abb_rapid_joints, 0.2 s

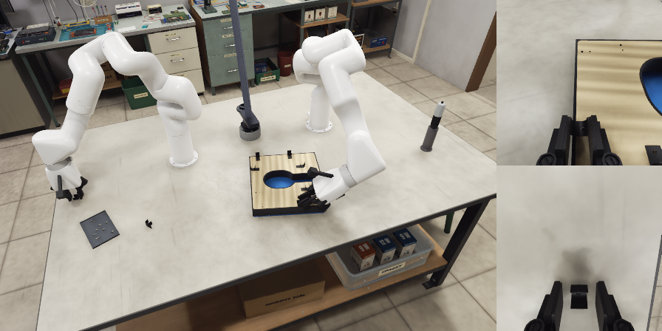R joints -37 24 -41 131 28 34 -94, 146 -777 29, 0 0 -100, -10 -100 0, 34. L joints 39 41 -30 103 79 78 -139, 540 26 70, -23 -78 -58, -96 28 0, 19. Camera 1276 -384 923, -74 21 -64, 32 95 -6
T_ROB_R: MoveAbsJ [-37.3,23.7,-40.9,130.6,28.0,34.0,-94.0], vmax, fine, tool0;
T_ROB_R: g_MoveTo 34.1;
T_ROB_L: MoveAbsJ [39.2,40.9,-30.2,103.1,78.7,78.4,-138.9], vmax, fine, tool0;
T_ROB_L: g_MoveTo 19.0;

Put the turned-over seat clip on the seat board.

T_ROB_R: MoveAbsJ [-37.6,24.0,-40.7,130.5,28.2,34.0,-94.0], vmax, fine, tool0;
T_ROB_L: MoveAbsJ [39.2,40.9,-30.2,103.1,78.7,78.3,-138.8], vmax, fine, tool0;
T_ROB_L: g_MoveTo 9.4;
